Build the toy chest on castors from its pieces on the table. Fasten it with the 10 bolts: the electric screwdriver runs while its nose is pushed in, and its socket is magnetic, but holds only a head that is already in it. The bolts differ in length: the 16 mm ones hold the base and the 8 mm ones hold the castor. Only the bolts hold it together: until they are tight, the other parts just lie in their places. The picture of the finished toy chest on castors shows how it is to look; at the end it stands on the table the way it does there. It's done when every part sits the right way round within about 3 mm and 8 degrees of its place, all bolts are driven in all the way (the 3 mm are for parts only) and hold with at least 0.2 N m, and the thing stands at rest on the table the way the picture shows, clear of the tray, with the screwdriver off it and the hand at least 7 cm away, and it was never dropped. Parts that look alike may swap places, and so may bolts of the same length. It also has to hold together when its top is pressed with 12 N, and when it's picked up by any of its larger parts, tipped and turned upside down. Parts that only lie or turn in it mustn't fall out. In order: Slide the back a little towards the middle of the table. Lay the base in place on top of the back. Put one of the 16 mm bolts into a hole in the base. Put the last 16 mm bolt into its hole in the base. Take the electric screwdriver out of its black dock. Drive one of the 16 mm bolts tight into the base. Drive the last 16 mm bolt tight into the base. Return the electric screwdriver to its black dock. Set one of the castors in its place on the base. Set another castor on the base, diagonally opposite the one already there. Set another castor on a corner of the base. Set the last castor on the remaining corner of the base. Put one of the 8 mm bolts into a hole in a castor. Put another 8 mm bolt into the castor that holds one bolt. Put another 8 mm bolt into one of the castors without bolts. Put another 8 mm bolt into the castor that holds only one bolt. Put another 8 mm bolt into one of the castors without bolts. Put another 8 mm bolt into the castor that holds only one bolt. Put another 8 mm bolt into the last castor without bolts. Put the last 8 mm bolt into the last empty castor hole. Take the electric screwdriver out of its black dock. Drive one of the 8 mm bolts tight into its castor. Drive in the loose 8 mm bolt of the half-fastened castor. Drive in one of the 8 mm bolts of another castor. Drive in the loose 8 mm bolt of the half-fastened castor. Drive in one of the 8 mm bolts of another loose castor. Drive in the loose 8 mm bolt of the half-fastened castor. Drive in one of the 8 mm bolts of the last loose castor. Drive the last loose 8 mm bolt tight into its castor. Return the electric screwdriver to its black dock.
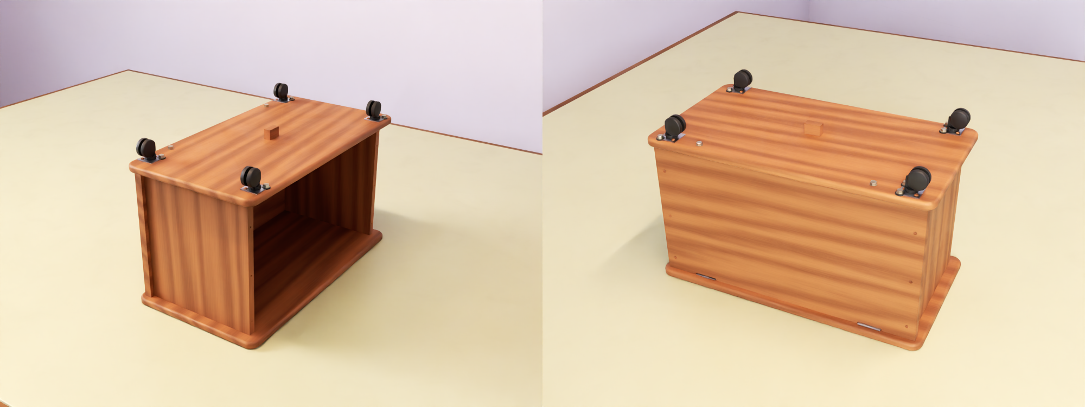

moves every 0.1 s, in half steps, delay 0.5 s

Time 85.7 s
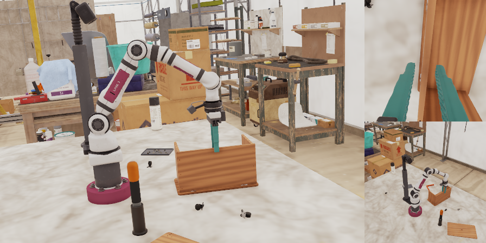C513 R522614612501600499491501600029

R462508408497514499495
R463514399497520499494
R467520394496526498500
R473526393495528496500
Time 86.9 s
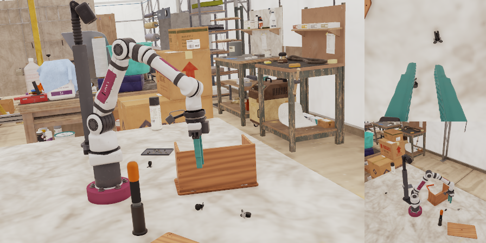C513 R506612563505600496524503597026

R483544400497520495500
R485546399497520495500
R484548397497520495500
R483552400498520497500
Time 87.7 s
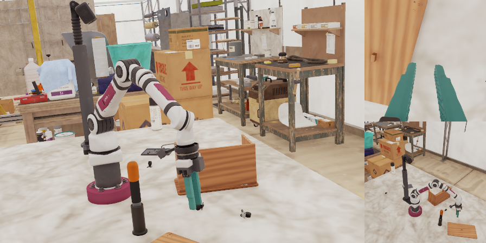C513 R500628521508599493552502585026

R490526456498508497500
R494516473498506497500
R498508487
hold
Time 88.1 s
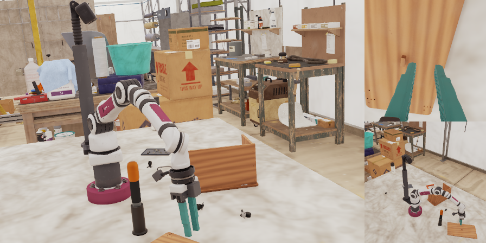C513 R496639503509599491562501578026

hold
hold
hold
hold
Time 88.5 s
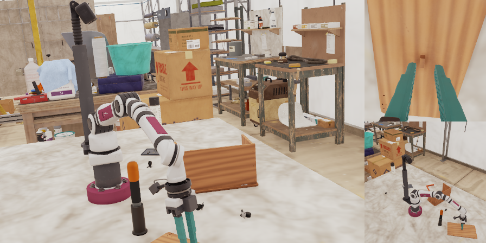C513 R494643495510599490566500575026

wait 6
R499502498
R501506497
R502512499
R500514500
R500518500
R500520500
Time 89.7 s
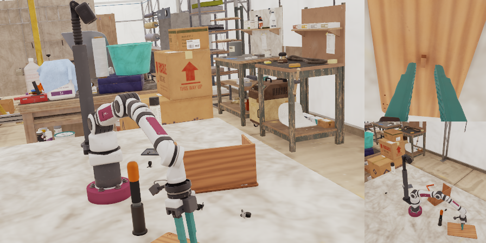C513 R494644495511599489567501575026

R500518500
R500514500
R500510500
R500508500
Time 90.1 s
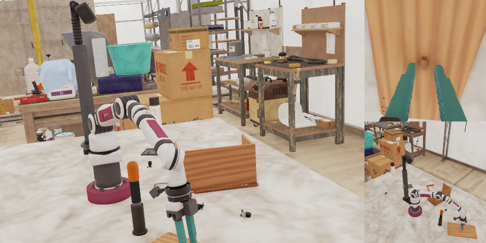C513 R494646494511599489567501575026

hold
hold
R500498500500500500473
hold
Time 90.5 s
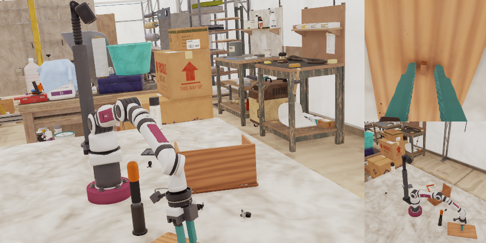C513 R494649494511599490567501575026

hold
hold
hold
hold
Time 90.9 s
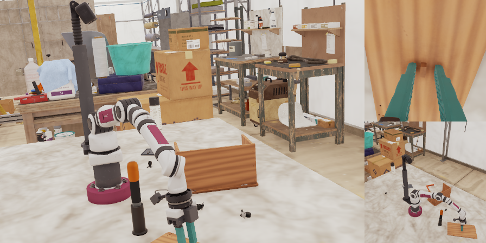C513 R494650494511599489567501575026

hold
hold
hold
hold
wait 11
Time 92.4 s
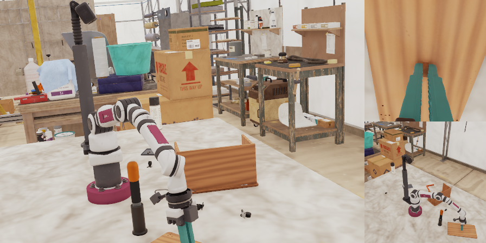C513 R494650494511599489567501575007

hold
R500496500
R500490500
R500482500
R500476500
R500466500
R501456502
R508452509500498500500
R517450518500494500500
R528450531500492500500
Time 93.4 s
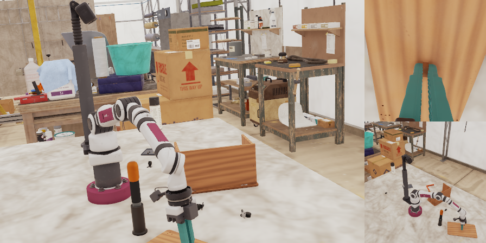C513 R494648495511599490567501575007

R538450542500490500500
R547450552500486500500
R553448561500484500500
R553450568500484500500
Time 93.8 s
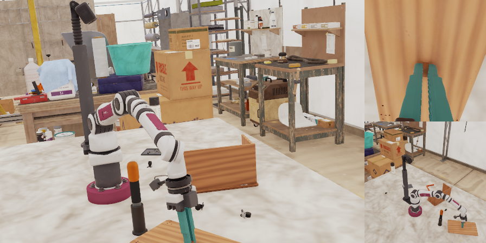C513 R495640495511599489566501575007

R553452575503482501500
R549456580503482501500
R546460582502484499500
R545462585500484500500
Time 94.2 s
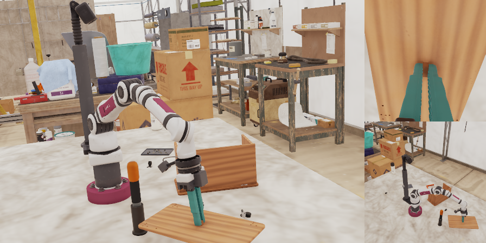C513 R503629505512599490559501581007

R545464585500482500500
R543466589502482499500
R538468592503482501500
R532468594503484501500
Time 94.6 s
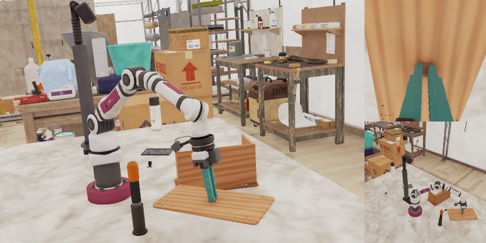C513 R513621518512599492550501586007

R530468595502484499500
R528472595502482499500
R524474593501480502500
R518476594501482502500
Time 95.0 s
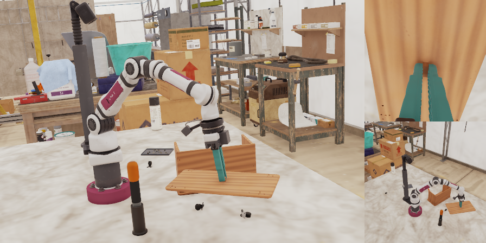C513 R523612538514599493538502593007

R514478596502482499500
R510480597502480499500
R504482599502480499500
R499484599501480502500
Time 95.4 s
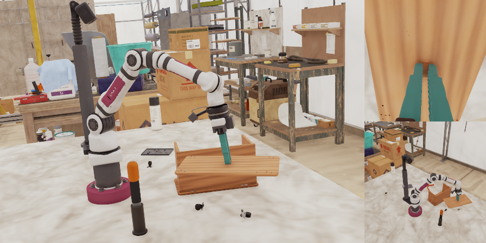C513 R529607558514599495526501597007

R495486600501478502500
R492486599503480501500
R489486602502482499500
R483486600502486499500
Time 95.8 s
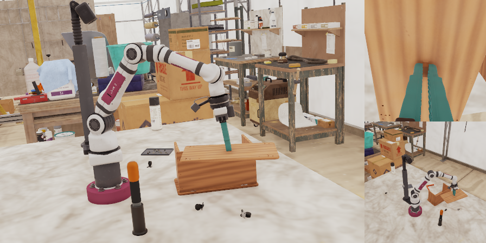C513 R531602577515599496512502599007

R480490600503488501500
R475494596
R472498591501496502500
R474504576
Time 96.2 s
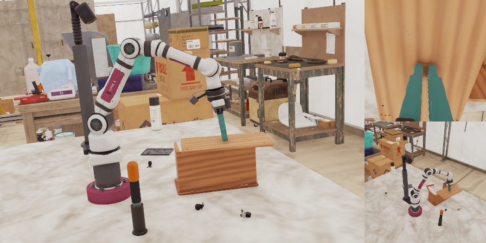C513 R530599598515599499498502600007

R475512560
R484522540
R489528527
R493528512
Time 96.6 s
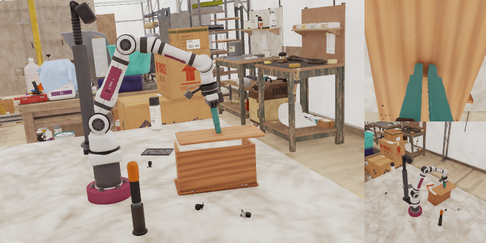C513 R526598618516599500492502600007

R498526504
R500518500
R500510500
R500504500
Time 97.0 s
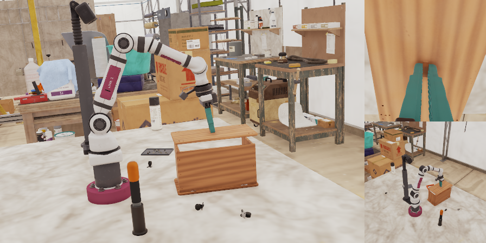C513 R521601629515599500491501600007

hold
hold
hold
hold
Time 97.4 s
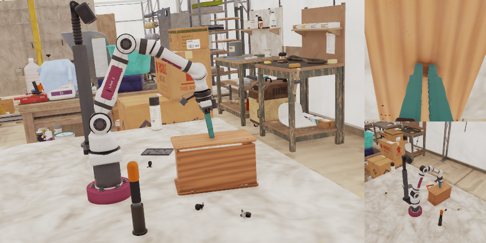C513 R521606630515599501491501600007

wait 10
R500500500
R500502500
R499504498500502500500
R499506498
R500506500
R500504500
R500504500
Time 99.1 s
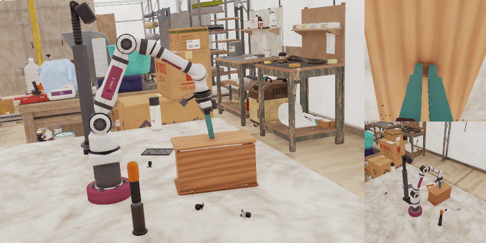C513 R521607630515599500491501600007

hold
R498502501
hold
hold
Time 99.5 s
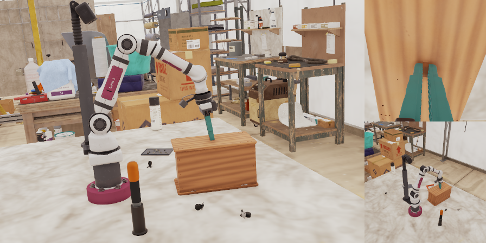C513 R521608630515599500492501600007

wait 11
R500500500
R500500500500500500514
R500500500500500500513
hold
hold
hold
hold
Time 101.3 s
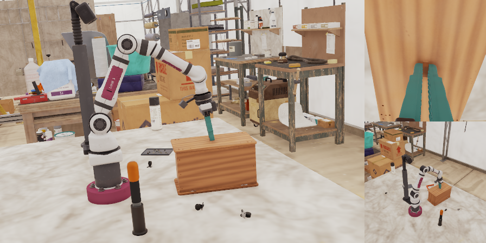C513 R521608630515599500492501600007

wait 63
R500496500
R500490500
R498482501
R497474502498498501500
R492468510494490502500
R487468521491484504500
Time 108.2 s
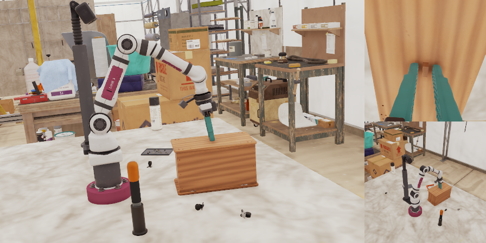C513 R521608630515599500492501600020

R477474534484474506500
R466482547478464507500
R458492560474456508500
R454498567470450508500
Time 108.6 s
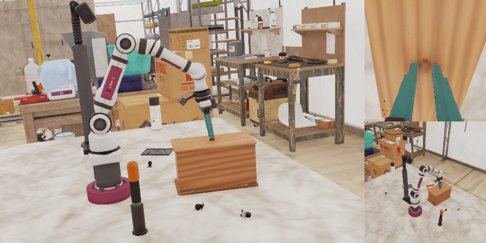C513 R520605631515599500491501600020

R453502570468446507500
R454504572468444507500
R455504573468444507500
R457504575469444504500
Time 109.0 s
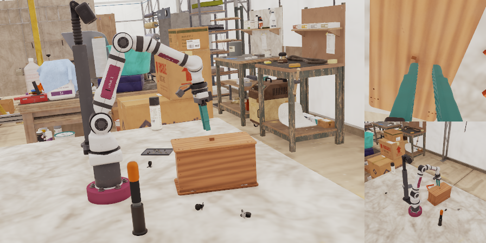C513 R516599637513599492473512596020

R458506574469442504500
R458508574471442503504
R458510574469444501500
R458512574470442498500
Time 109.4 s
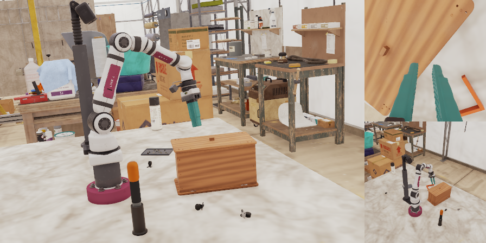C513 R506599651515595474440530575020

R461514575470442498497
R459516576472442497500
R459518576472442497500
R461520575472442495500
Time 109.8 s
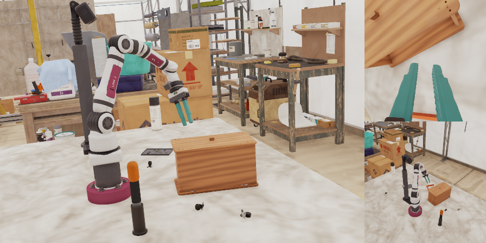C513 R498600666527588461417541536020

R462522579474442493500
R461526582474442493500
R461532582473442492500
R463538581474440491500
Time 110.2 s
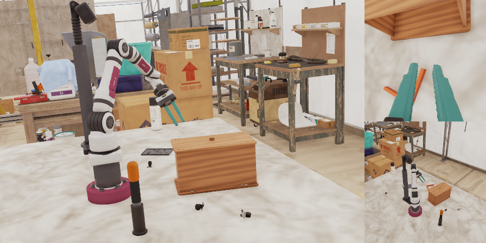C513 R490602682546578457412546490021

R462540583476440490500
R460542584476440490500
R456546585477440487500
R454550586477438487500
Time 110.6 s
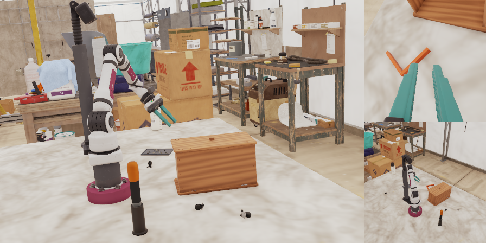C513 R483605696563568463424545453021

R454556586478438486500
R455562583479440487500
R454568582481440486500
R454570579481440486500
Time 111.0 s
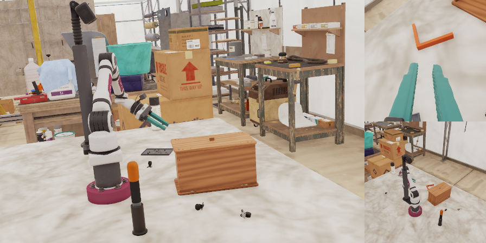C513 R474614715581556484459536416021

R455572573484444487500
R460572566487450487500
R466564554489458491500
R475554541490466492500
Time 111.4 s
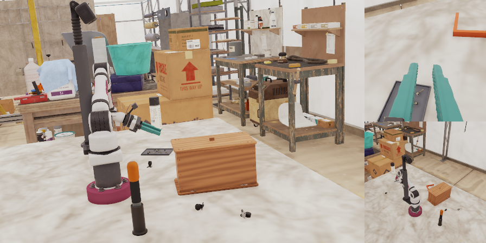C513 R464624733588546512501522403021

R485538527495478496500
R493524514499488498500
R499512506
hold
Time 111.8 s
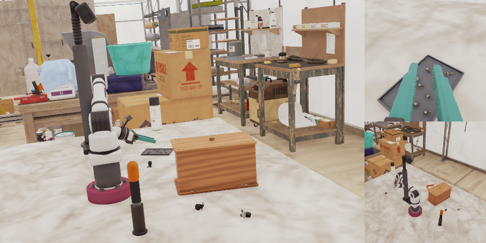C513 R455638748583540539539508408021

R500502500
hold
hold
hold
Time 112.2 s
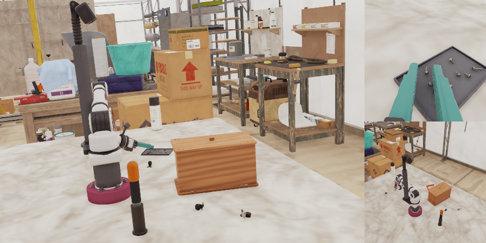C513 R451646754577538551554503416021

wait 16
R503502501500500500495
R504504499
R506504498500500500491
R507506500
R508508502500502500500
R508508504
